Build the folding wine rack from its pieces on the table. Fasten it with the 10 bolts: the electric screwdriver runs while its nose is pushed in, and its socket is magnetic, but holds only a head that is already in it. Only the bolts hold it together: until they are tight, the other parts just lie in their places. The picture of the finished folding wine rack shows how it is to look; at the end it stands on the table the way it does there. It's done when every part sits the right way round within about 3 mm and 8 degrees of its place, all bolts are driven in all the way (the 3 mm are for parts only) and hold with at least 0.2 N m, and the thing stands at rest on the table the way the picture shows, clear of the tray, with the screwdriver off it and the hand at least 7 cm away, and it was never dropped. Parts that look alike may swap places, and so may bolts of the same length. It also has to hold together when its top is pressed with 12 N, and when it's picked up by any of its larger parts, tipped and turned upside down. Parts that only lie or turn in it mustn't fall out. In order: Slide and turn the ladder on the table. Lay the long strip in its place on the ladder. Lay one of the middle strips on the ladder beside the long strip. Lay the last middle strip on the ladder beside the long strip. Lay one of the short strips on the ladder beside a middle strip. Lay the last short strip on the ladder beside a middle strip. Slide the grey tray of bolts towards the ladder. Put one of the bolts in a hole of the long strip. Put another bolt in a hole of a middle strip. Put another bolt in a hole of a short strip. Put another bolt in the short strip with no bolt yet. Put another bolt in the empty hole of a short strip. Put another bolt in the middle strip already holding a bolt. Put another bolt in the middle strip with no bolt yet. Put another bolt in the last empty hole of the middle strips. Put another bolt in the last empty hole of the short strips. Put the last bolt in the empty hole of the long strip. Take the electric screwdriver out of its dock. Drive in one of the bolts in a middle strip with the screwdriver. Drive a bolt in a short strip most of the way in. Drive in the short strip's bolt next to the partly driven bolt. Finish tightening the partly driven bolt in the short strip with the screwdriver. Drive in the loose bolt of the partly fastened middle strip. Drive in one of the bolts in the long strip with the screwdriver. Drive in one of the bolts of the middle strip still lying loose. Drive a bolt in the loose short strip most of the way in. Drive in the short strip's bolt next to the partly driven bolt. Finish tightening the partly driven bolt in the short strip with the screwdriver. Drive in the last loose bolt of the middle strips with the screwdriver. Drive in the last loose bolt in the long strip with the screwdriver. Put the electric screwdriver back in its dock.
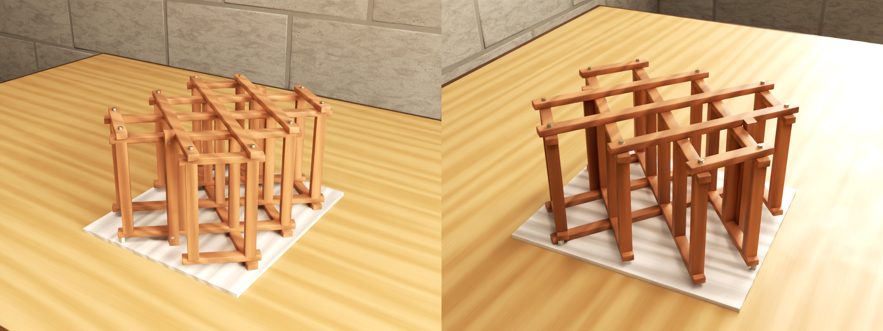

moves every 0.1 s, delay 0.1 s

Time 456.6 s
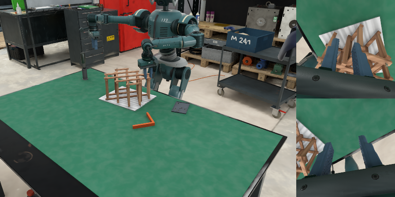C527 R398636727499600499452500588046e407596802 L503655627508599511407512465024e575595633

L547500497485507493500e535491504
L546503496485507494500
L541510496485507494500
L536520495485507494500
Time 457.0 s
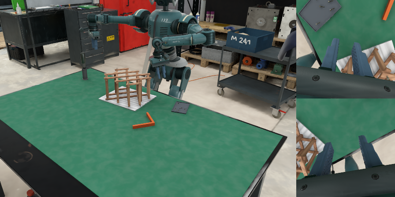C527 R399636728499600499452500588046e407596802 L524656625518597487405514472024e590594635

L530529496485507494500
L526535497485507495500
L524538496484507496500
L524539496484506497500
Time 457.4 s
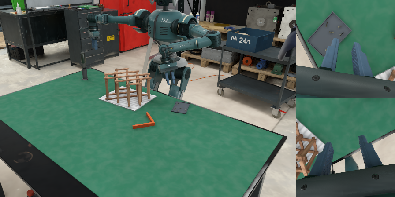C527 R398636728499600499452500588046e407596802 L537669623523590462404516479024e596599637

L524538497484506497500
L524537497484507498500e503515503
L524537496483507499500
L523536496483506499500
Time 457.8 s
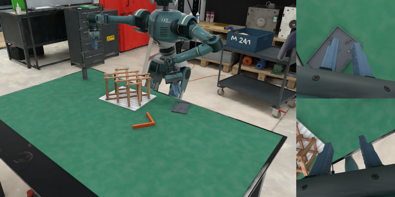C527 R398636727499600499452500588046e407596802 L546684622522579442403516484024e598605638

L521535497484506499500
L518530498486505500500e499525506
L513522498490504500500
L508514499494503500500
